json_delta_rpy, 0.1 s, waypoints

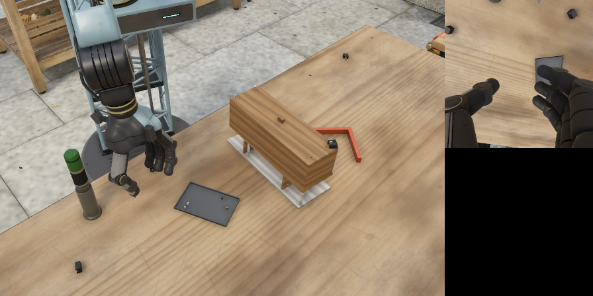R 739 -99 938, 13 9 -99, -56 83 1, 60, tips 0 -46 176, 30 38 178, 0 38 178, -30 37 178. Base. Camera 1377 -184 1638, -65 28 -71, 39 92 0

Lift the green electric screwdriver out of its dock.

{"arm": {"position": {"x": -22.6, "y": -110.1, "z": -12.8}, "rotation": {"roll": 1.0, "pitch": -1.1, "yaw": -6.4}, "grip": 0.39, "thumb": {"thumb_x": 0.0, "thumb_y": -0.1, "thumb_z": 0.0}, "index": {"index_x": 0.0, "index_y": 0.1, "index_z": -0.1}, "middle": {"middle_x": 0.0, "middle_y": 1.5, "middle_z": 0.7}, "ring": {"ring_x": 0.0, "ring_y": 0.0, "ring_z": -0.1}}, "base": {"forward": 0.1, "left": 0.0, "turn_left": 0.0}}
